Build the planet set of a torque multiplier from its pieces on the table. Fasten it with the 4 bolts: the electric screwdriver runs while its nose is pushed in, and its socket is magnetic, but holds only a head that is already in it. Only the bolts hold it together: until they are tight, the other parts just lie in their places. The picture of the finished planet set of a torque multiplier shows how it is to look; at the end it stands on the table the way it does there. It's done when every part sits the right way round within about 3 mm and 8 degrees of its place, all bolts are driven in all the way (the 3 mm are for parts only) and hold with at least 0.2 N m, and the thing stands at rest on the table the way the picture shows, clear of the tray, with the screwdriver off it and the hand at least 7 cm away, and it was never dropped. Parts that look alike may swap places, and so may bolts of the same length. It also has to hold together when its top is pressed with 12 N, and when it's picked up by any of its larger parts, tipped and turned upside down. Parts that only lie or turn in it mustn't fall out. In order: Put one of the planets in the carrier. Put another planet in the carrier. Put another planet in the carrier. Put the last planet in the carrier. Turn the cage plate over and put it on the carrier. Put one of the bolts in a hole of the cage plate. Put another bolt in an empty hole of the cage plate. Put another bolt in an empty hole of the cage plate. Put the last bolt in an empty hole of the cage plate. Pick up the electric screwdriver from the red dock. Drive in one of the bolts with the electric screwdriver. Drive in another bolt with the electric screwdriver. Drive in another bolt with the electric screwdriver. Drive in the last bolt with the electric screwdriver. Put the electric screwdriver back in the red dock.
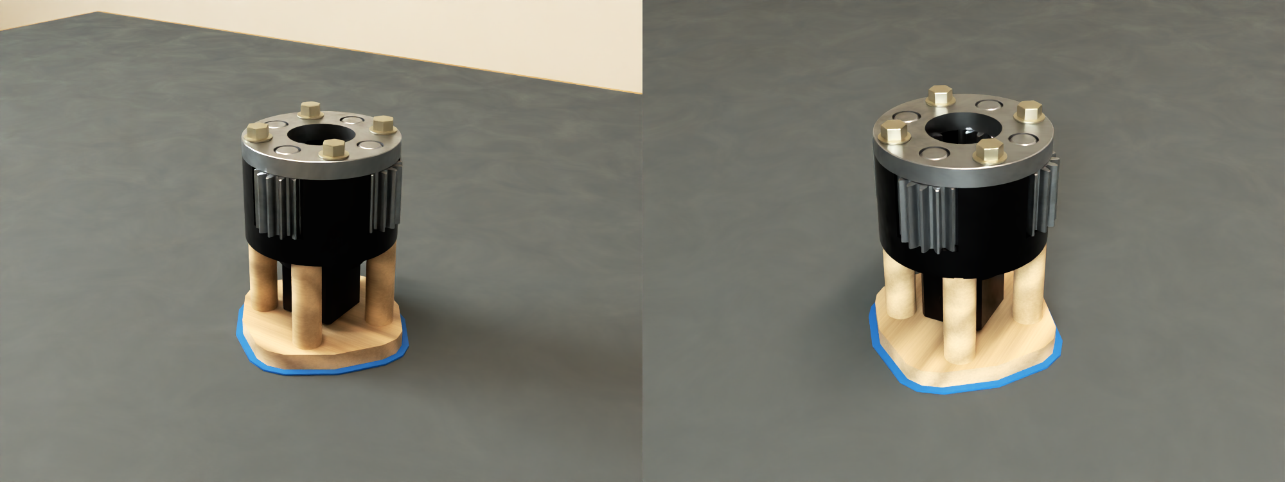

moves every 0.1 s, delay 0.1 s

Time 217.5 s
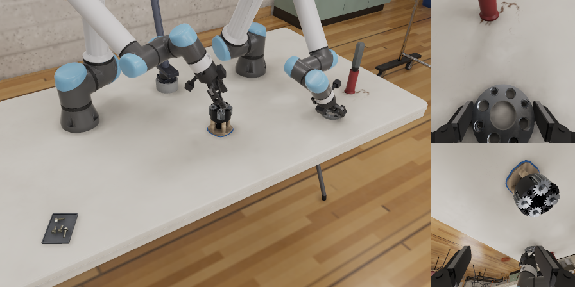C538 R509699568553584509494493600085 L622745620543577547574499433080

R498495489486480484500
R498495490487480484500
R498495490487480484500
R500495491487481484500
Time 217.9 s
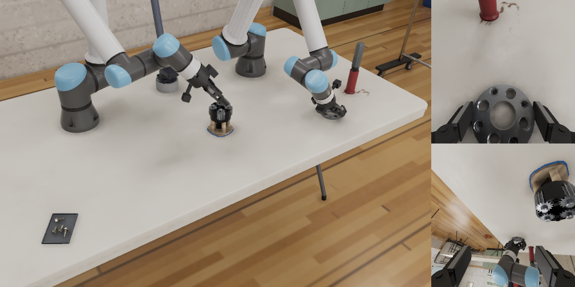C538 R508697564567573511468515594085 L622745620543577547574499433080

R504495494488482485500
R509497499490484488500
R512498502493489491500
R512499505497495495500
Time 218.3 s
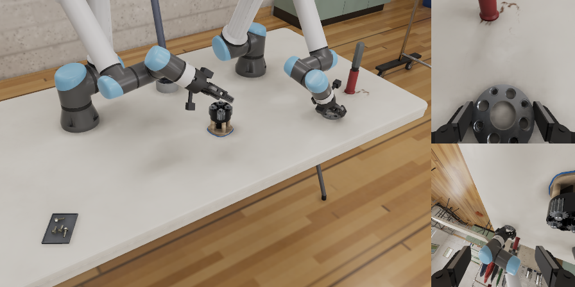C538 R511695562578560518451540578085 L622745620543577547574499433080

R509499505
hold
hold
hold
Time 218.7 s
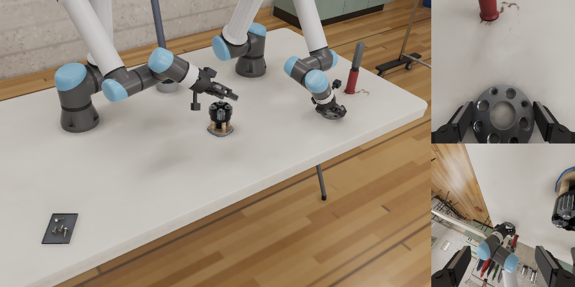C538 R514695563579559519451541577085 L622745620543577547574499433080

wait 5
L501498500
L500492500
L498485499
L492476496498500503500
L483472492496499508500
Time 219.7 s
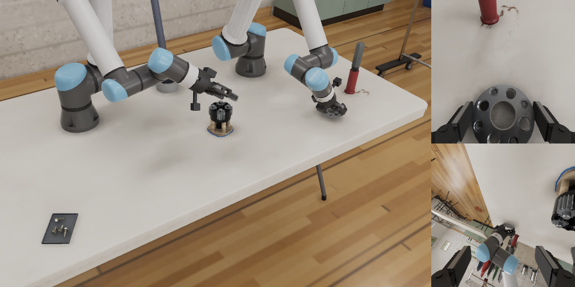C538 R514695563579559519451541577085 L621741620543577547574500433080

L469475486493499513500
L459480482491498518500
L454480479490498520500
L453480479490498521500
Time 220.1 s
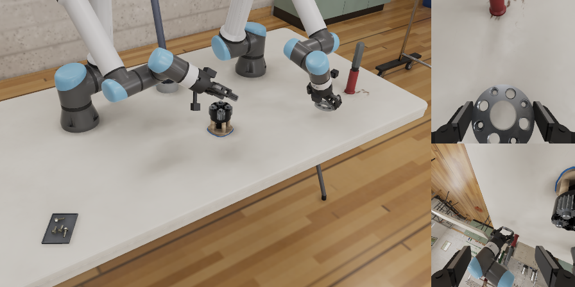C538 R514695563579559519451541577085 L608730613526589538574507433080

L454480479490498521500
L454480479490498522500
L454479479490498522500
L453480479490498522500
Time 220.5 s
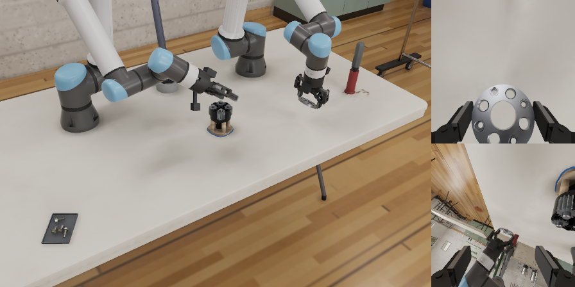C538 R514695563579559519451541577085 L588722603498597524572518433080

L452480478490498522500
L453480479490498522500
L454478479489497521500
L454478479489497521500
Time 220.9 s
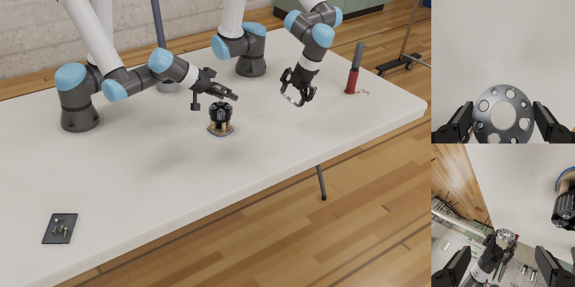C538 R514695563579559519451541577085 L568713594469595508567528431080

L454479479490498521500
L454480480490499522500
L455479479489498522500
L455479479490498521500
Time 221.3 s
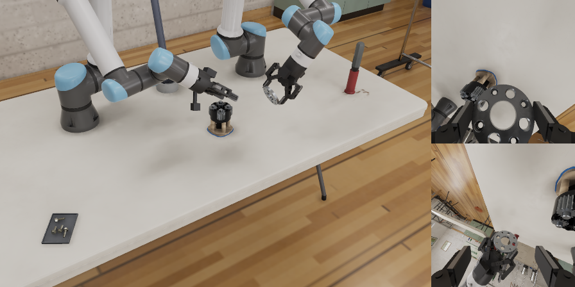C538 R514695563579559519451541577085 L548704584443582493559535427080

L455480479490498520500
L457482480491498518500
L463488482494499513500
L470493484497499507500
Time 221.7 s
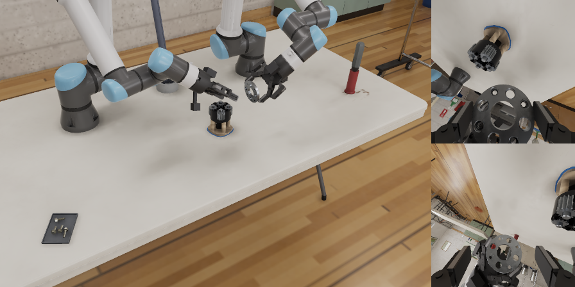C538 R514695563579559519451541577085 L529696575424563482551539424080

L480497488
L488499492
hold
L499499499499500501500
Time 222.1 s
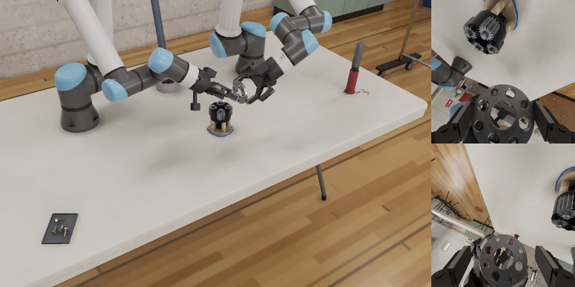C538 R514695563579559519451541577085 L522695571422560480550540423080

L500499500
hold
hold
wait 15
R501500501
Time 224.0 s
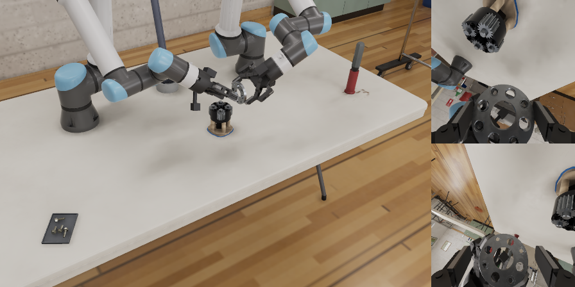C538 R514695563579559519451541577085 L522695571422559480550540423080

R503500502
R506499504
R511499507
R514499509
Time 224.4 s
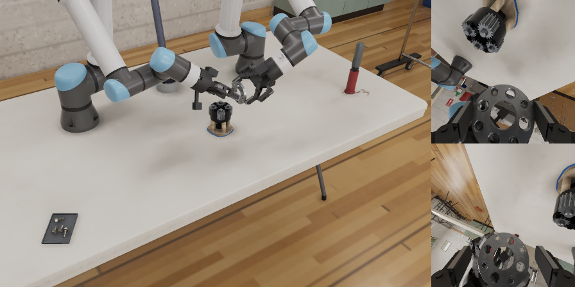C538 R517695565579559519451540577085 L522695571422559480550540423080

R512499508
R508500506
R505500502
hold
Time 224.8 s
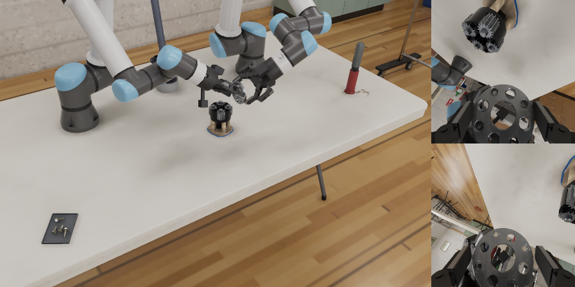C538 R520695568579559519451540577085 L522695571422559480550540423080

hold
R500500500500499500481
hold
hold
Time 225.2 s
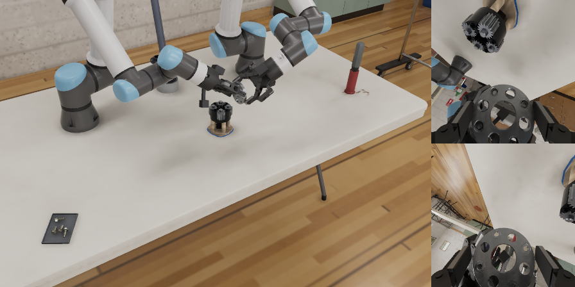C538 R521695568578559520450541577085 L522695571422559480550540423080

hold
hold
R500500500
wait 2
R500500500
hold
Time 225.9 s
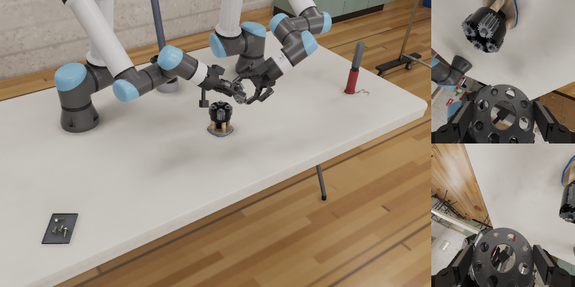C538 R520695568578559520450540577080 L522695571422559480550540423080

L500500500
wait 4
L500500500500500500514
hold
hold
hold
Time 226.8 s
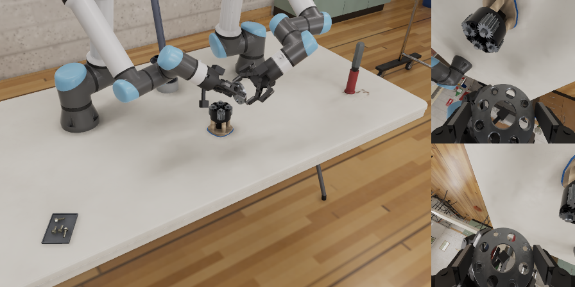C538 R521695568578559520450541577080 L522695571422559480550540423086

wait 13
R497499498 L504500503
R493499496 L510500507
R489501496499501503500 L520499512501499499500
R486503497497503508500 L528498518502499498465
R488504502495504515500 L536496524503497496500
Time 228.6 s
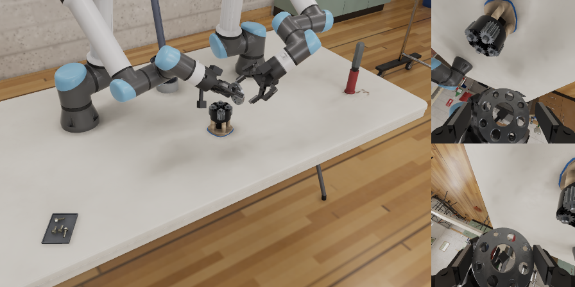C538 R517695567577561518450540577080 L528695575422560479551540424086

R493506509494506521500 L541494528504495494500
R498507514493507525500 L543493530505494492500
R499506516492507526500 L544492531506494491500
R500505517492507526500 L544492532507494491500
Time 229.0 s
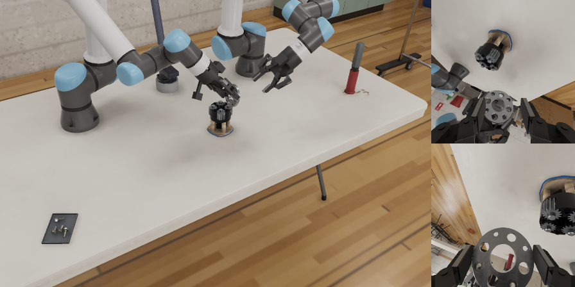C538 R515699570555583506445531578080 L546692587430568477560539431051

R500505517492507526500 L544493531507493491500
R500506517492506526500 L544493531506493491500
R500506517492506525500 L545493531506494491500
R500506518492507525500 L546493531507494491500
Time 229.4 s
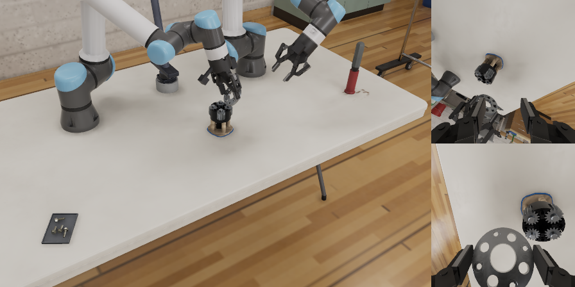C538 R514701578520598490443519580080 L565689601441577476572537441051

R500505518492507526500 L545493531507494491500
R500505518493506526500 L545492531506494491500
R501505517493506526500 L546492531506494491500
R501506517493507525500 L546492531507494491500
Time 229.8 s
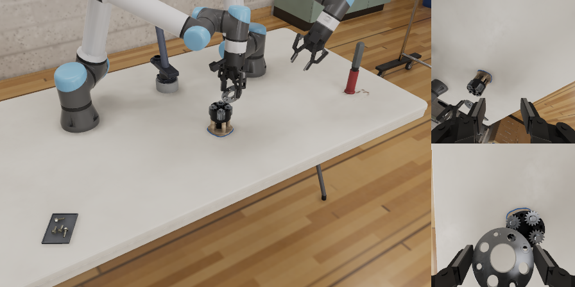C538 R514704585482596478446509584080 L584686615454586478582532452051

R501507517493507525500 L545492531507493491500
R500511514494506523500 L545492531506493491500
R500516512495505519500 L545492531506493491500
R501517507497503512500 L545492531506493491500
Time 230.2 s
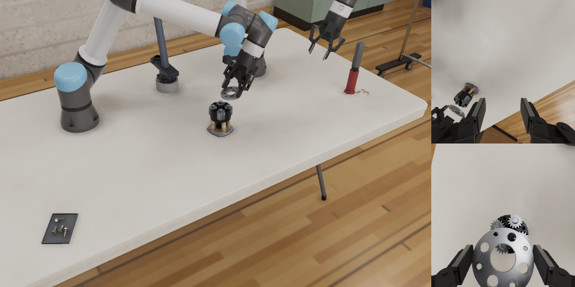C538 R514707592450581471452501588080 L603682629467593482590525463051

R501513503 L544493531506494491500
R501508500 L545493531507494491500
R500503500500500500500 L544493530507493491500
L544493531506493491500
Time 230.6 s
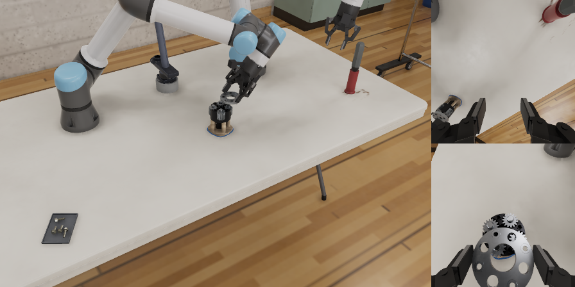C538 R514712593443577471454499589080 L622679643480597487595516474051

L545492532506493491500
L546492532506493491500
L545492531506493491500
L539497527506494492500
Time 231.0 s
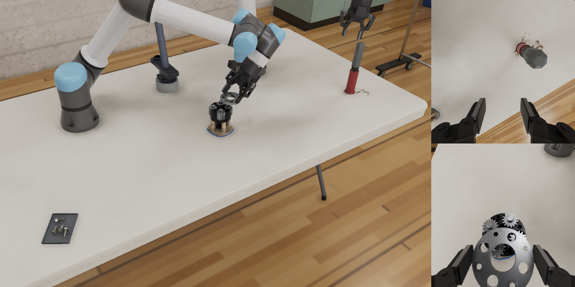C538 R514713593443577471453499589080 L641675658493600494599506486051

L530506521505496494500
L519512513503497496500
L508512505
L502508500
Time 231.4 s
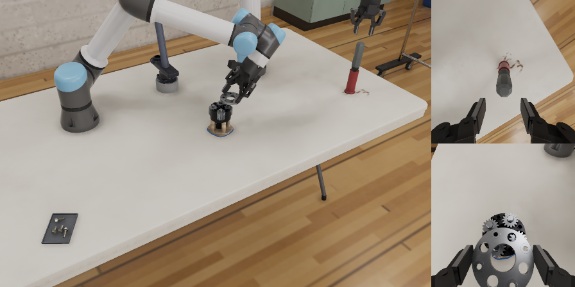C538 R514712593443577471453500589080 L652678666500600499600500492051

hold
L500501500
hold
hold
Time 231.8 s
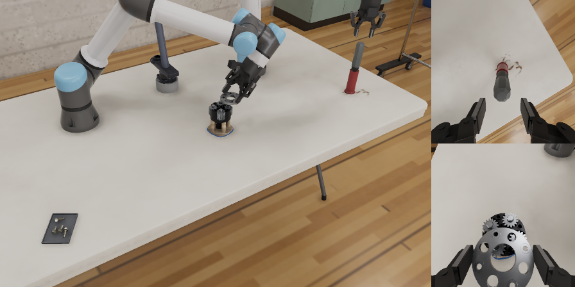C538 R514713593443577471453499589080 L652680666500600499600500492051

hold
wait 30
R498500499
R495500498
R490500496
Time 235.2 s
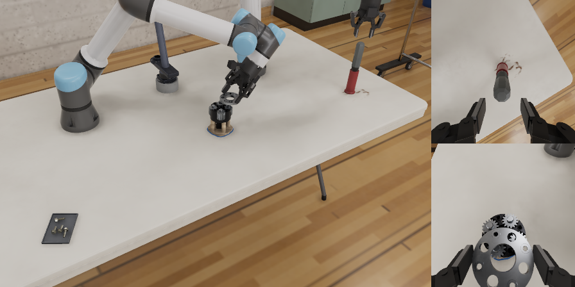C538 R513713593443577471454499589080 L652680666500600500600500492051

R486501493500501500500
R484502492
R484503493
R489504495
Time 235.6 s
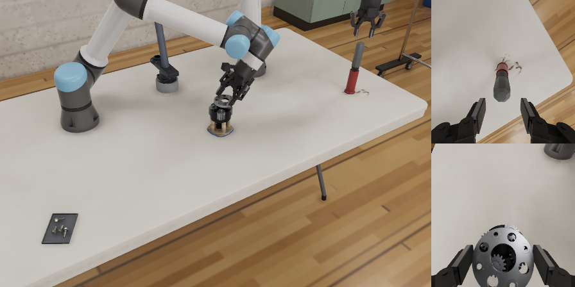C538 R506714589443577471454499589080 L652680666500600499600500492051

R494505498
R498503500
hold
hold
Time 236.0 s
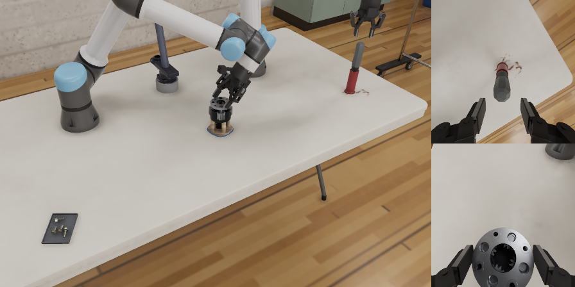C538 R505715589443577471454499589080 L652680666500600500600500492051

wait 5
R500500500
R500503500
R500505500
R500505500
R500505500
R500505500
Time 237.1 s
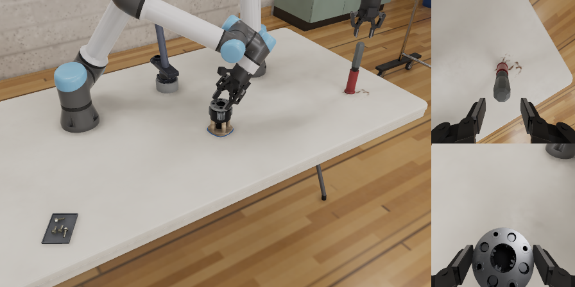C538 R505718589443577471454499589080 L652680666500600500600500492051

R500504500
R500502500
R500502500499500500500
hold
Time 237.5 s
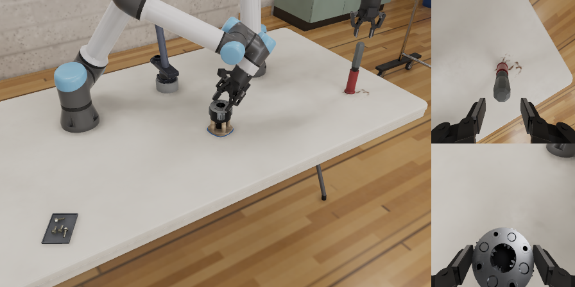C538 R504719589443577471454499589080 L652680666500600500600500492051

hold
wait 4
R500502500499500500514
hold
R500500500
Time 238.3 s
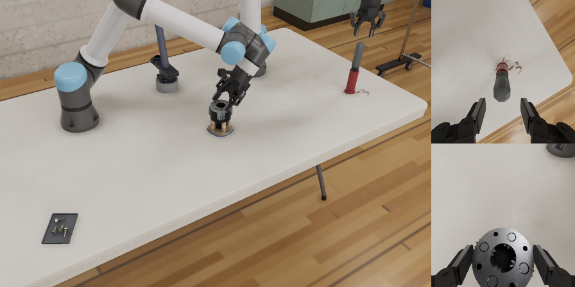C538 R505719589442576471454499589085 L652680666500600500600500492051

R500498500
hold
hold
hold
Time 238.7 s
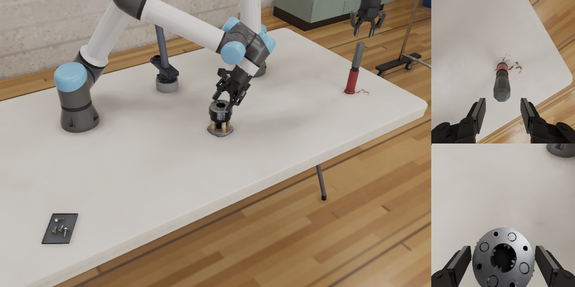C538 R505719589442576470454500589085 L652680666500600500600500492051

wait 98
R500497500
R500491500
R498485498500502499500
R494481493497507498500
R488483487494514496460
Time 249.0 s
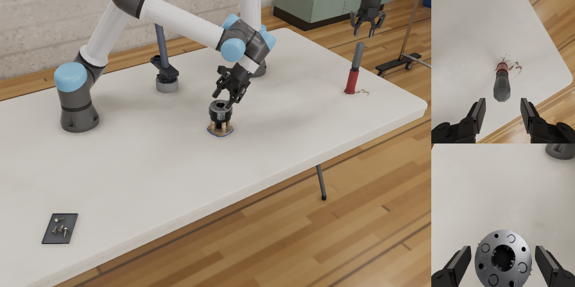C538 R504714588443577471456501590085 L652680666500600500600500492051

R481493480492520495460
R477501476490524494460
R476504475489526493465
R477503475489526493500
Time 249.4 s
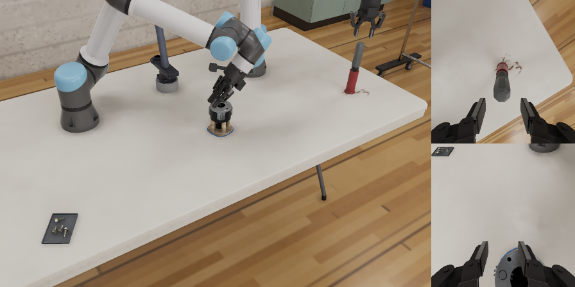C538 R496712579442578479487516598031 L652680666500600499600500492051

R476503473489525493500
R476503474489525493500
R476503474489526493500
R477504475489525494500
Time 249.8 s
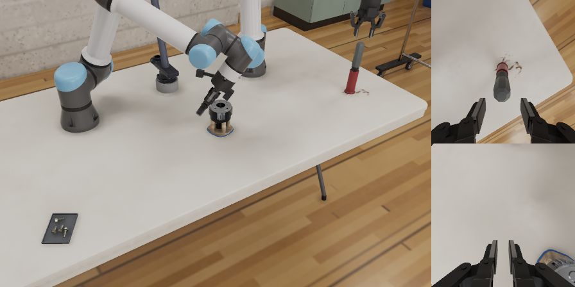C538 R485713567444582489528531591016 L652680666500600499600500492051

R477504474489526495500
R477504474490526495500
R477503474490526496500
R477502475490526497500
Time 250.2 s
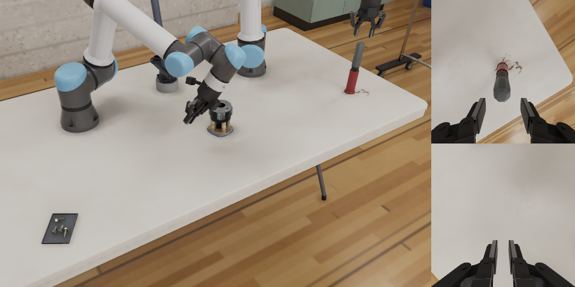C538 R475715555448586497563540567016 L652680666500600499600500492051

R476503474490526497500
R476503473490526496500
R476504474490526496500
R477503474490526497500
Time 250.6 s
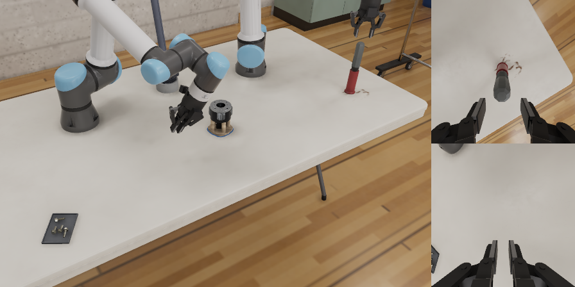C538 R465716544454589504585543530016 L652680666500600499600500492051

R476504473490527497500
R477504474490527498500
R476504475491527498500
R477504475491527499500
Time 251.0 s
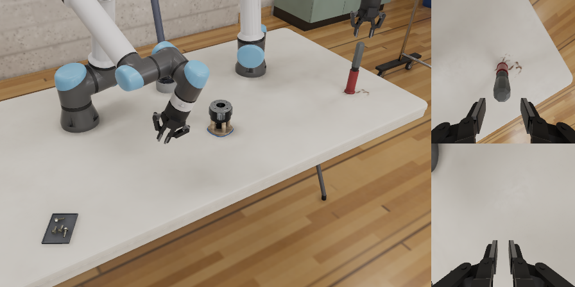C538 R455718532460591509590541487016 L652680666500600499600500492051

R477504474491527499500
R477503474492527499500
R477503474492527499500
R477504475492527499500
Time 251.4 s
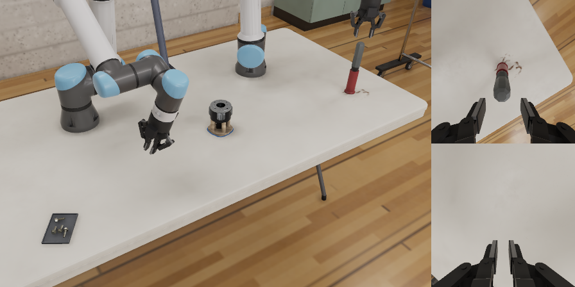C538 R446720522466593513579535451016 L652680666500600499600500492051

R477503474491527499500
R477503474491527499500
R476504474493527499500
R476504474493527500500
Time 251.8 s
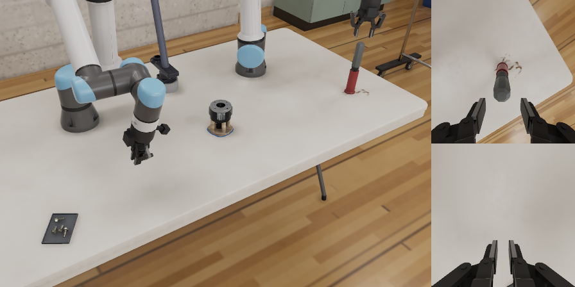C538 R435721509475596514548525416016 L652680666500600499600500492051

R477503474493527500500
R477503474494528500500
R476504474494528499500
R476505474494528499500
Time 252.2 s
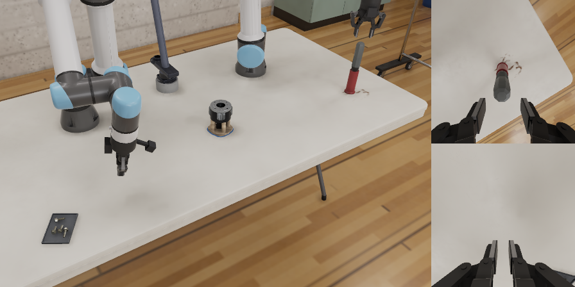C538 R425723497482597514508516402016 L652680666500600499600500492051

R477504474494528500500
R477503474494528500500
R477503474494528500500
R477504474494527500500
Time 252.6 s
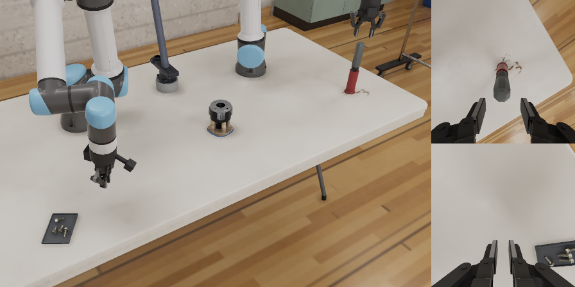C538 R415725485488599512466508406016 L652680666500600499600500492051

R477504473494528500500
R477504474495528499500
R477504474496528499500
R476504473496528499500
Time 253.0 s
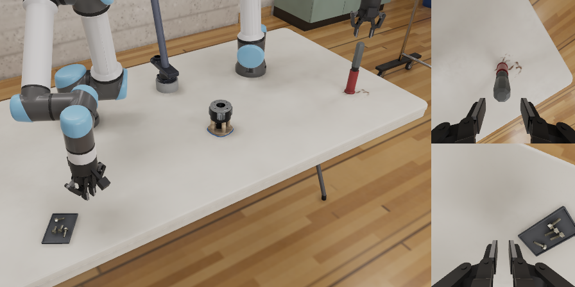C538 R405727473494599509430502429016 L652680666500600499600500492051

R476503472495528499500
R476504474495528499500
R477504474495528499500
R478507475496526499500
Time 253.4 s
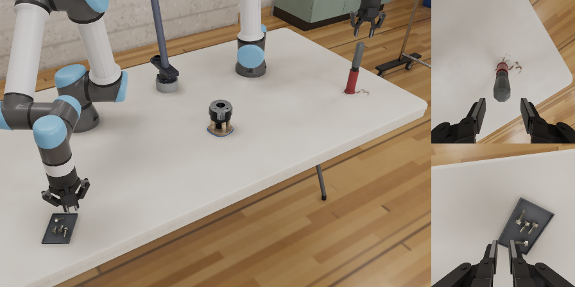C538 R395728461499600504406500465016 L652680666500600499600500492051

R483513480497520499500
R488516487498514500500
R494514494498507500500
R498510498
